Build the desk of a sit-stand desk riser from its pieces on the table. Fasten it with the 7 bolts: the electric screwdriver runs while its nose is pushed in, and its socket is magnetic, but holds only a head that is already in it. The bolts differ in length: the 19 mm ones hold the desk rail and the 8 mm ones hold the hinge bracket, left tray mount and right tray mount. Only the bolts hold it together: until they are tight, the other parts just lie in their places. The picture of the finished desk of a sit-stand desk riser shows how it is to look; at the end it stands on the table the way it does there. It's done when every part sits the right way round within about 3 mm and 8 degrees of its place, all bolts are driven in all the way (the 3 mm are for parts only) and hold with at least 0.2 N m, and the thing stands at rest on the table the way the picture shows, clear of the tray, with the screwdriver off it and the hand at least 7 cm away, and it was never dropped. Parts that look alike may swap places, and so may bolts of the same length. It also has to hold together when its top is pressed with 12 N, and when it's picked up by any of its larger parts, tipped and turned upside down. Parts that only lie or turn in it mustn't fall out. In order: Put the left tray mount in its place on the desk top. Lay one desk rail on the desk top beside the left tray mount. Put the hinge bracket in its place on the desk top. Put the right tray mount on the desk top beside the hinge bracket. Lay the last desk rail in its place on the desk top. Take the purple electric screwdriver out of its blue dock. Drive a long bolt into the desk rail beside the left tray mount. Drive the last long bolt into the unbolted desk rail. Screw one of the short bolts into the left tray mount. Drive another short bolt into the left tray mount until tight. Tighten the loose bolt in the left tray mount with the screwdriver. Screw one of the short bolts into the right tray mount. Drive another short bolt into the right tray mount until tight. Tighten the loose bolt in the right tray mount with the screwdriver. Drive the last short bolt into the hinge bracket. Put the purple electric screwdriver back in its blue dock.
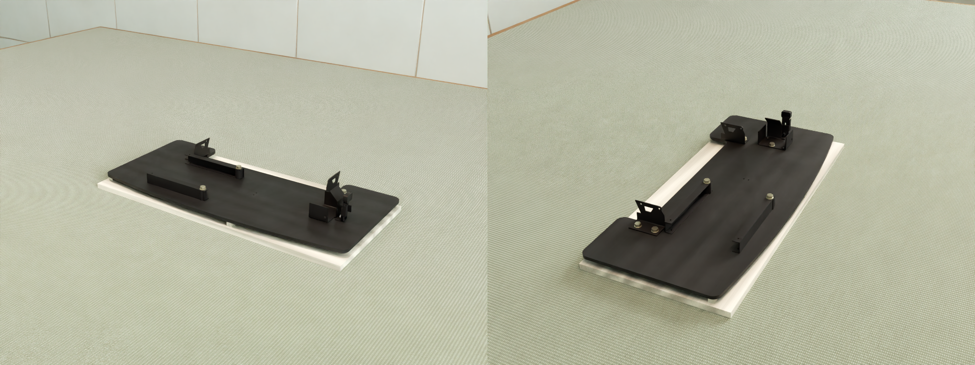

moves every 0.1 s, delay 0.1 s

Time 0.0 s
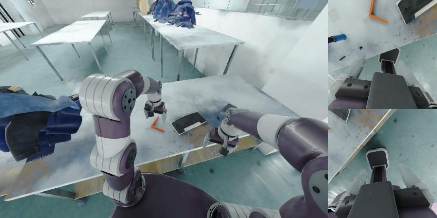C546 R561632307500600500595500469094e554537249 L487630352500600500595500469094e470540294

R500499499 L500499499
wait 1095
B501499501
B503494505
B507486512
B511477519
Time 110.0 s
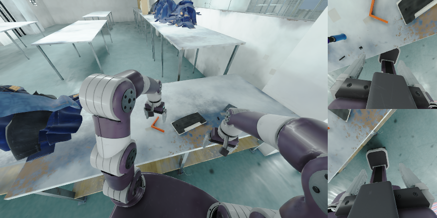C546 R562632307500600500595500469094e555537249 L488630352500600500595500469094e472540294

B516469526
B520462532
B524455538
B527450543
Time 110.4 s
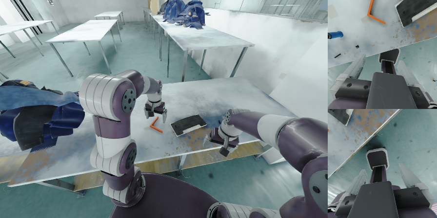C545 R562632307500600500595500469094e554537249 L487630352500600500595500469094e471540294

B530445547
B532441550
B533439552
B534438554
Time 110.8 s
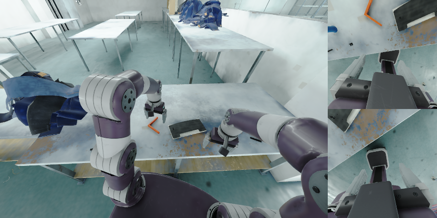C545 R561632307500600500595500469094e554537249 L487630352500600500595500469094e470540294

B534437554
B533439553
B532441551
B531444548
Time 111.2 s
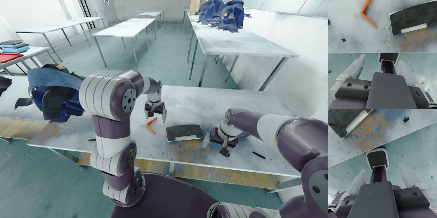C545 R561632307500600500595500469094e554537249 L487630352500600500595500469094e470540294

B528448544
B524455539
B520461533
B517467528
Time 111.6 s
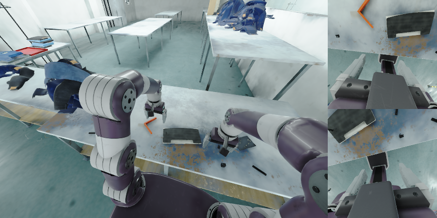C546 R561632307500600500595500469094e553537249 L487630352500600500595500469094e469540294

B513475521
B509484514
B504493506
hold
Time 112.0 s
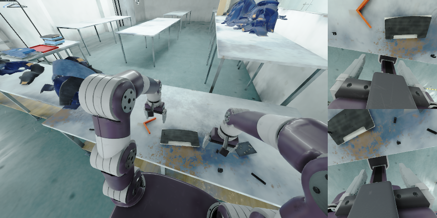C546 R561632307500600500595500469094e552537249 L486630352499600500595500469094e469540293

hold
hold
hold
hold
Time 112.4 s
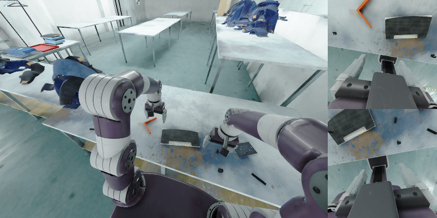C546 R562632307500600500595500469094e554537249 L487630352500600500595500469094e470540294

hold
hold
hold
hold
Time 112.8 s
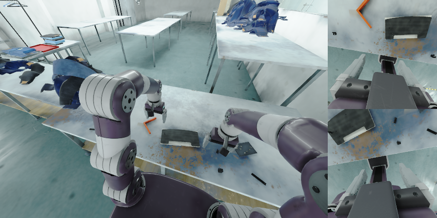C546 R561632307500600500595500469094e554537249 L487630352500600500595500469094e470540294

hold
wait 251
R500500499500500500495
R503505502500501500500
R508512505500502500486
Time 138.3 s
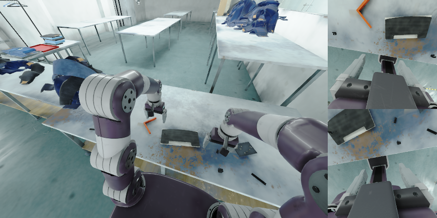C546 R562633307500600500595500469089e554537250 L487630352500600500595500469094e470540294

R514523510500503500500
R520532514500504500489
R524539518501505500500
R526541519501506499488
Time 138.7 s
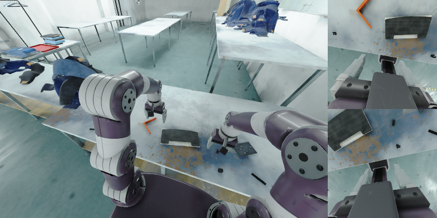C546 R570646313499600499593501463068e558541264 L487630352500600500595500469094e470540294

R526542520501506499500
R526542520501506499489
R526542520501506499500
R526542519501506499488
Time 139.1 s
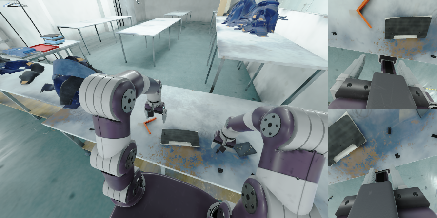C546 R581664322499600499589500455045e567552282 L487630352500600500595500469094e470540294

R526543519501506499500
R526542519501506499489
R526542519501506499500
R526542519501506499490
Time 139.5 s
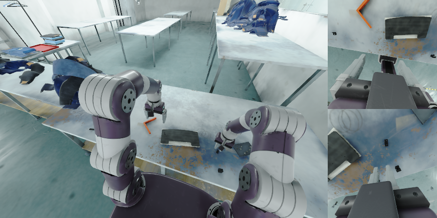C546 R592682330499600499585500447022e577567296 L487630352500600500595500469094e470540293

R524540518502505499500
R522538517502505499500
R515531512
R507523506501502499500
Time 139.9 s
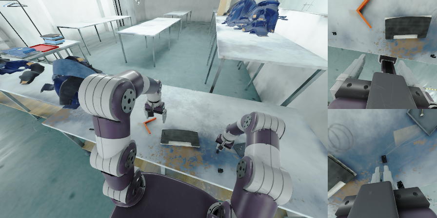C546 R600698337499600499581500442012e583582303 L487630352500600500595500469094e470540293

R502512501
R500504500
hold
R499499499
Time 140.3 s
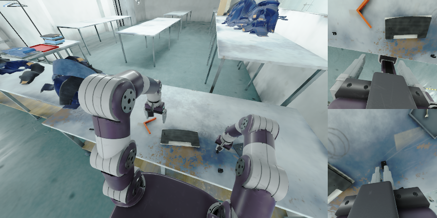C546 R601702338500600500581500441012e584585304 L487630352500600500595500469094e470540293

hold
hold
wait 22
R500501499500499500500
R499505500500498500500
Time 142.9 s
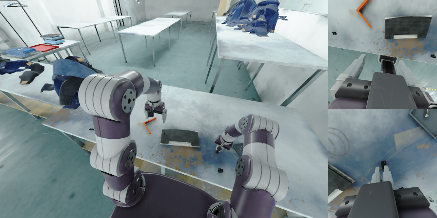C546 R601702338500600500581500442012e584585304 L487630352500600500595500469094e470540293

R499508500500498500500
R499509499
R500507499
hold
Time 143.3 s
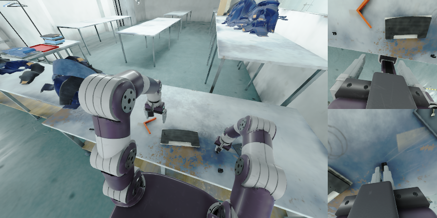C546 R601706338500600500582500443012e585588306 L487630352500600500595500469094e470540293

hold
R499499500500500499489
hold
hold
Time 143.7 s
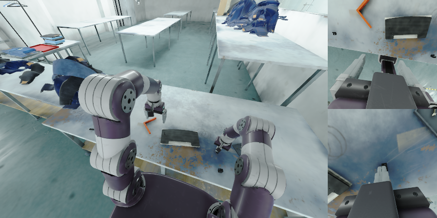C546 R601706338501600500582499443000e584589306 L487630352500600500595500469094e470540293

hold
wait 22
R500498499
R499493499
R498486500500499500500
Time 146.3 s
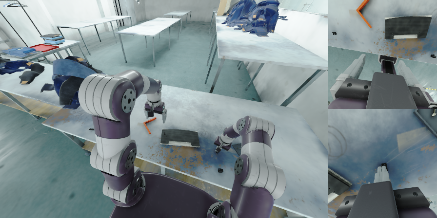C546 R601706338501600500582499443000e584588305 L487630352500600500595500469094e470540293

R490482503500497500500
R480483506500494500500
R469488510500490500500
R461492513500488500500
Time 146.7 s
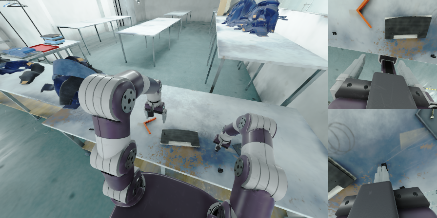C546 R595699340501600500586499448000e578582306 L487630352500600500595500469094e470540293

R456494515500487500500
R453494515500486500500
R454493515500486500500
R455493515500486500500
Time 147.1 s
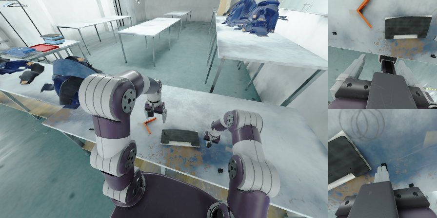C546 R576697346502600500594498466000e566581309 L487630352500600500595500469094e470540293

R456493515500486500500
R458495514500487501500
R466502511500489501500
R476509508500492500500
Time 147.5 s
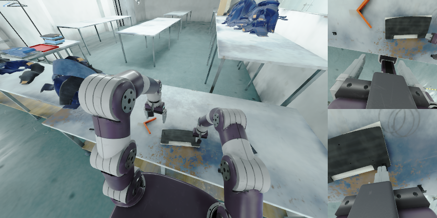C546 R559695353502600500599498485000e555582311 L487630352500600500595500469094e470540293

R487514504
R495514501
R499510500500500501500
R500503499
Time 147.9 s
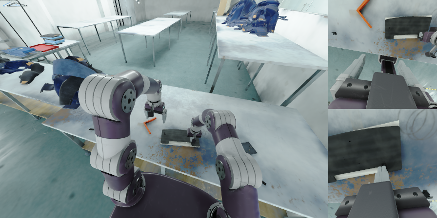C546 R554700354503600500599497490000e552587313 L487630352500600500595500469094e470540293

hold
hold
hold
hold
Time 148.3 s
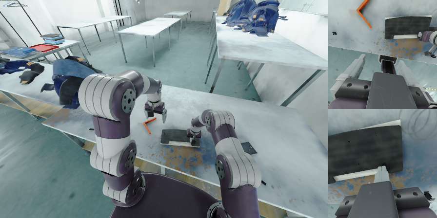C546 R554701354502600500599498490000e553587313 L487630352500600500595500469094e470540293

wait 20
R500501500
R500503501
R500504501
R501502500
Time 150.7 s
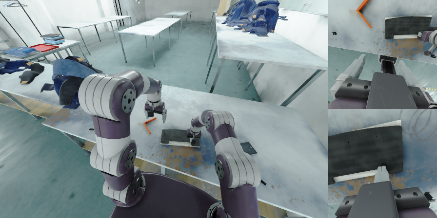C546 R554702355502600499599498490000e553589313 L487630352500600500595500469094e470540293

R501501499
hold
hold
hold
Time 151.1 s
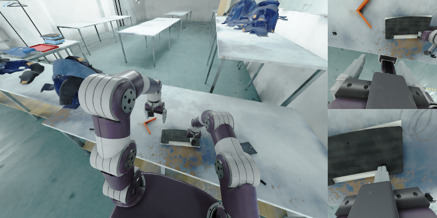C546 R554702355502600500599498490000e553589314 L487630352500600500595500469094e470540293

hold
hold
hold
hold
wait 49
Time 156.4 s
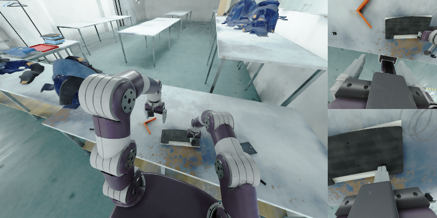C546 R554702355502600499599498490000e553589314 L487630352500600500595500469094e470540293

hold
hold
R500500499500500500514
R500500499500500500508
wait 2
R500496499
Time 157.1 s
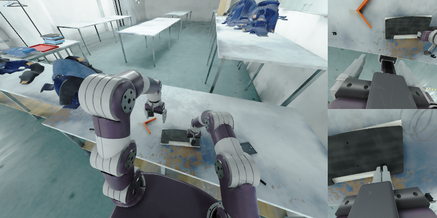C546 R554703355502600499599498490006e553589314 L487630352500600500595500469094e470540293

R500488499
R500482499500500500503
R502478498
R506480494500501500505
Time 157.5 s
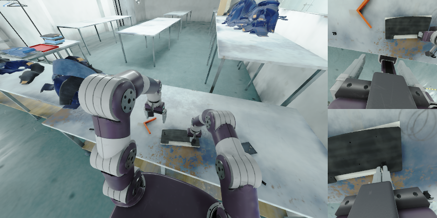C546 R554698355502600499599498490008e553584312 L487630352500600500595500469094e470540293

R516486488500503500500
R527493482500506500508
R537497476500508500500
R542498471500509500508
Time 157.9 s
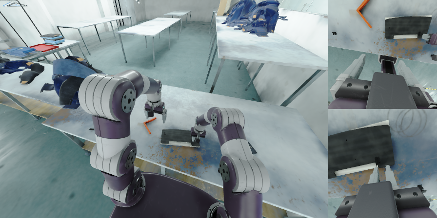C546 R562693349502600500599498484021e560578308 L487630352500600500595500469094e470540293

R544499469500510500500
R544500470500510500508
R545500470499510500500
R545500470499510499508
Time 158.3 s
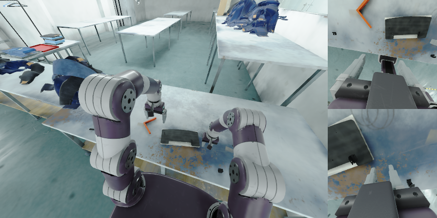C546 R581693337501600500596499471037e572575302 L487630352500600500595500469094e470540293

R545500471500509499500
R545500472500509499508
R544499471500510500500
R545499470500510500508
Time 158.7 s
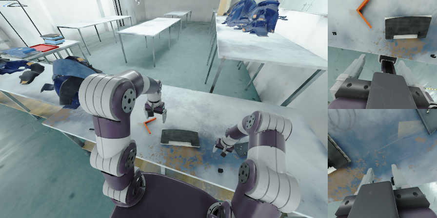C546 R599693325501600500591499458053e585574296 L487630352500600500595500469094e470540293

R545499470500510499500
R545500471499510499508
R545499471499510499500
R545498471500509499508
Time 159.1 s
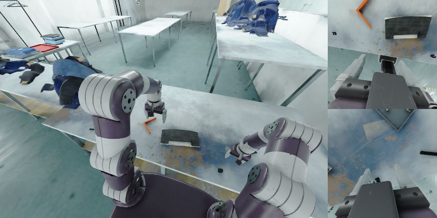C546 R618693313500600500583500445069e597574287 L487630352500600500595500469094e470540294

R545499471500509499500
R545499470500510499508
R545499470499510499500
R543501471499509500506
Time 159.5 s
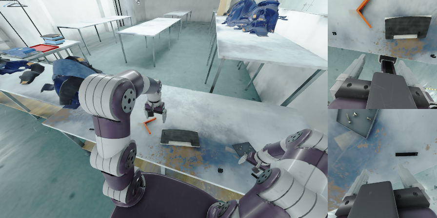C546 R637693301500600500575500434085e607577278 L487630352500600500595500469094e470540294

R539505475500508500500
R530511481500507499500
R517519489
R506524495
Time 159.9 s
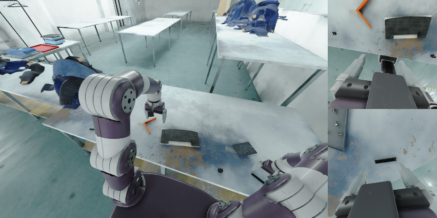C546 R652696291500600500567500426091e615584273 L487630352500600500595500469094e469540294

R501523499500501499500
R500517500
R499508499
hold
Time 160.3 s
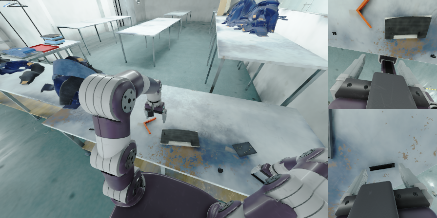C546 R653705291500600500566500425091e617590273 L487630352500600500595500469094e469540294

hold
R499499500
hold
hold
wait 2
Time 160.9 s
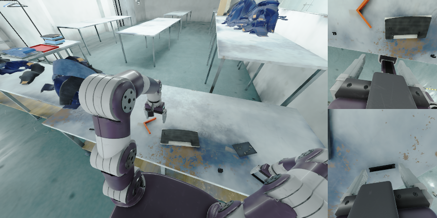C546 R653705291500600500566500425091e617590273 L487630352500600500595500469094e470540294

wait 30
R498503500
R498506500
R498507500
R498506500
hold
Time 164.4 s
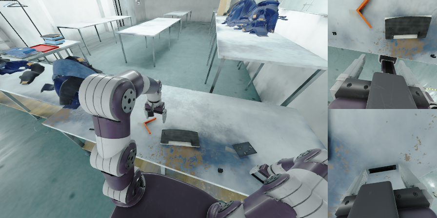C546 R652708291500600500566500425091e618593274 L487630352500600500595500469094e470540294

hold
R499499500500499500460
R499499499500499500460
R499499499500500500460
